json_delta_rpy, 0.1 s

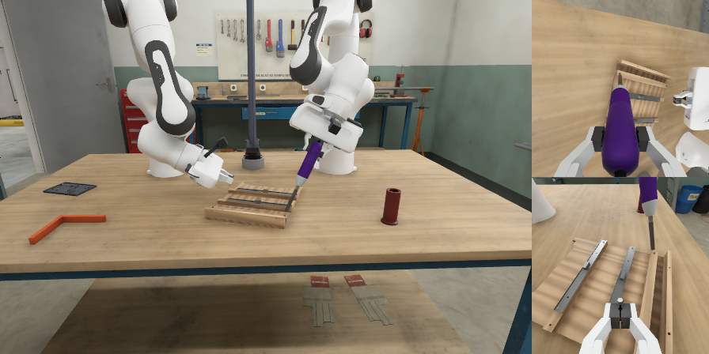R 445 -72 865, 0 88 -47, 100 0 0, 2. L 487 179 961, 23 -44 -87, -6 -90 44, 34. Camera 1343 5 1186, -94 4 -33, 4 100 0

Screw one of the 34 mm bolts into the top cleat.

{"right": {"grip": 0.00}, "left": {"position": {"x": -3.5, "y": -10.6, "z": 10.0}, "rotation": {"roll": 0.2, "pitch": 1.4, "yaw": -0.1}, "grip": 0.00}}
